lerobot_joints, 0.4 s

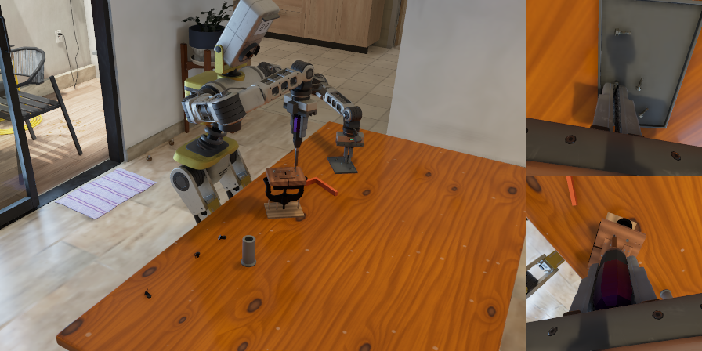R joints 112 35 -86 105 -67 101 1, 386 -112 300, 0 1 -100, 95 -32 0, 32. L joints 49 65 -62 103 -108 84 -27, 409 340 15, 0 0 -100, -88 -48 0, 5. Torso joints 352. Base. Camera 1086 -1568 993, -44 77 -47, 86 51 3
{"right_j1.pos": 112.2, "right_j2.pos": 35.0, "right_j3.pos": -85.5, "right_j4.pos": 104.9, "right_j5.pos": -67.4, "right_j6.pos": 101.3, "right_j7.pos": 1.4, "right_grip.pos": 29, "left_j1.pos": 49.3, "left_j2.pos": 65.3, "left_j3.pos": -62.4, "left_j4.pos": 102.6, "left_j5.pos": -107.9, "left_j6.pos": 83.7, "left_j7.pos": -26.7, "left_grip.pos": 4, "t1.pos": 352.4, "forward.pos": 0.0, "left.pos": 0.0, "turn_left.pos": 0.0}

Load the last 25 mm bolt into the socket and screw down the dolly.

{"right_j1.pos": 112.3, "right_j2.pos": 34.9, "right_j3.pos": -85.5, "right_j4.pos": 104.8, "right_j5.pos": -67.3, "right_j6.pos": 101.4, "right_j7.pos": 1.4, "right_grip.pos": 20, "left_j1.pos": 49.3, "left_j2.pos": 64.7, "left_j3.pos": -62.5, "left_j4.pos": 102.4, "left_j5.pos": -108.1, "left_j6.pos": 83.8, "left_j7.pos": -26.6, "left_grip.pos": 0, "t1.pos": 352.4, "forward.pos": -0.1, "left.pos": 0.0, "turn_left.pos": 0.0}
